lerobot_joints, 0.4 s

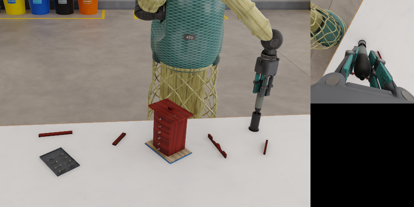R joints 128 -15 58 103 127 48 156, 483 318 204, 0 0 -100, 89 46 0, 30. Torso joints 668. Base. Camera 1823 -93 854, -87 -4 -49, -6 100 3
{"j1.pos": 127.7, "j2.pos": -15.4, "j3.pos": 58.4, "j4.pos": 103.3, "j5.pos": 127.2, "j6.pos": 47.5, "j7.pos": 155.6, "grip.pos": 27, "t1.pos": 667.8, "forward.pos": 0.0, "left.pos": 0.0, "turn_left.pos": 0.0}

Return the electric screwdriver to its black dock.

{"j1.pos": 127.1, "j2.pos": -16.0, "j3.pos": 57.7, "j4.pos": 103.3, "j5.pos": 126.6, "j6.pos": 46.5, "j7.pos": 156.1, "grip.pos": 18, "t1.pos": 668.0, "forward.pos": -0.1, "left.pos": 0.0, "turn_left.pos": 0.0}
